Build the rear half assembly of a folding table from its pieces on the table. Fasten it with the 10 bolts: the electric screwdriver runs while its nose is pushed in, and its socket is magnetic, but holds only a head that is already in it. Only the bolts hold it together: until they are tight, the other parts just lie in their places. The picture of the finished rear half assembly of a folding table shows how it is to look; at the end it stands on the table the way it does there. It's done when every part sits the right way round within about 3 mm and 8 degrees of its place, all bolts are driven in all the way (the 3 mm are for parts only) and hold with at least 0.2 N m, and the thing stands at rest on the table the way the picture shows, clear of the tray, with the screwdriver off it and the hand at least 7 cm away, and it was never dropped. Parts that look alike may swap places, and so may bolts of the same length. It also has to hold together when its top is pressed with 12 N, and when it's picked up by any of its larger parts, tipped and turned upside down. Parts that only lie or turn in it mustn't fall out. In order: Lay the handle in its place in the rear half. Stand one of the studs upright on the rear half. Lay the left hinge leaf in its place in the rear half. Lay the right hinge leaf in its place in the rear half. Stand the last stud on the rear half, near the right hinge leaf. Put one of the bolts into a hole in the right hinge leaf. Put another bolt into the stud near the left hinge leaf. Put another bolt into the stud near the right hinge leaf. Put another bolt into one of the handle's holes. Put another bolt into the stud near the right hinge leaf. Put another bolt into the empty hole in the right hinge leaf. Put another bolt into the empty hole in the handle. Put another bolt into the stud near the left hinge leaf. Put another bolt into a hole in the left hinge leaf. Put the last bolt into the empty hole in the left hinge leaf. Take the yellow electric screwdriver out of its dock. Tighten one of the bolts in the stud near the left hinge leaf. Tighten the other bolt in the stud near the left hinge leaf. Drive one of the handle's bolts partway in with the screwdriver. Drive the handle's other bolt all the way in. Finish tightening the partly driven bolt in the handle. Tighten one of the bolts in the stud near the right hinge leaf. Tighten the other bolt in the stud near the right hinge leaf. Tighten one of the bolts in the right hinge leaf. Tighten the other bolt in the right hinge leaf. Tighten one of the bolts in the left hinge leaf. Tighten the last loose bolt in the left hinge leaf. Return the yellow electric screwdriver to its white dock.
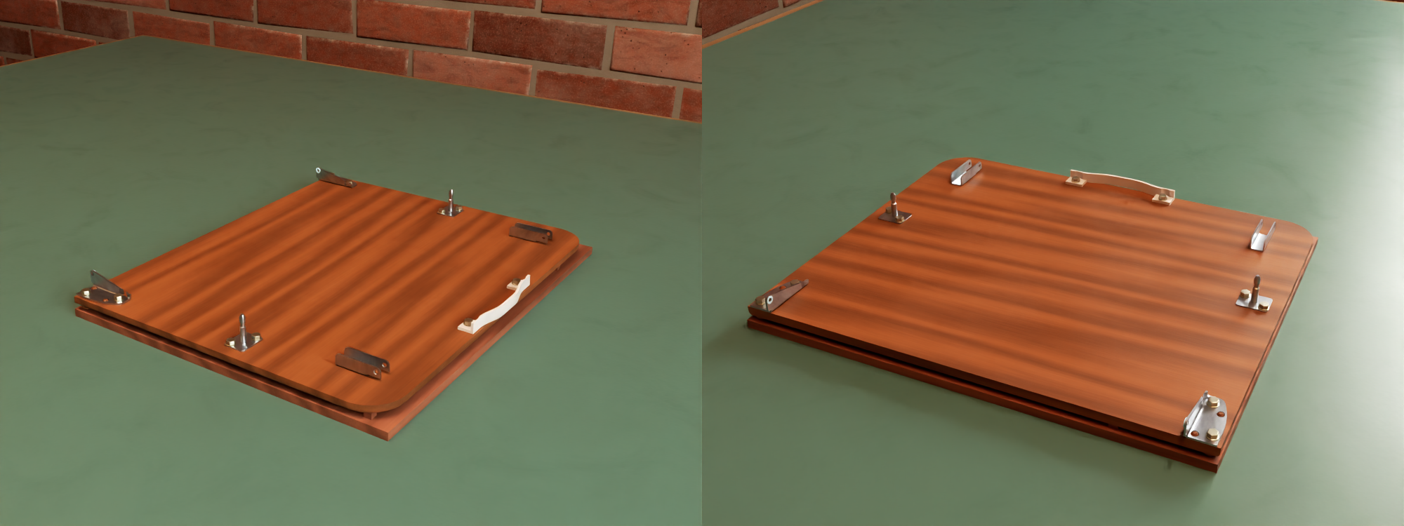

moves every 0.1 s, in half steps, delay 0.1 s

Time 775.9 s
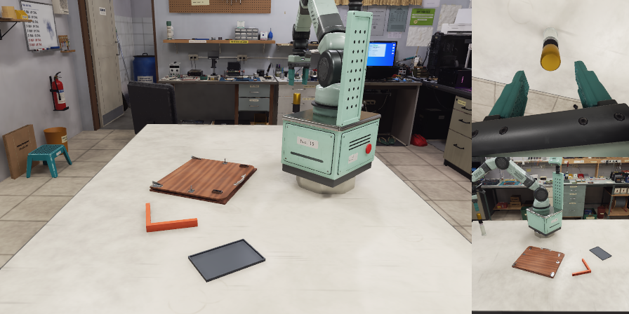C519 R573558678500600500410500456065e571463606

done
